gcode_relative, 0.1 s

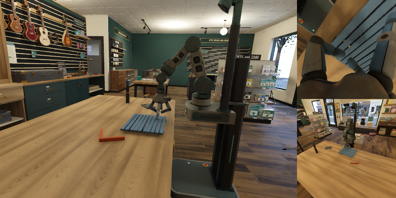R 363 146 52, 0 1 -100, 100 -3 0, 14, tips 0 -17 127, 124 0 139, 0 16 127, -124 0 138. Base. Camera 289 1224 398, 14 -97 -21, -99 -15 4

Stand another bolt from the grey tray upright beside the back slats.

G91 G1 X0.1 Y-0.4 Z0.3 A0.0 B0.0 C0.0 S14.0
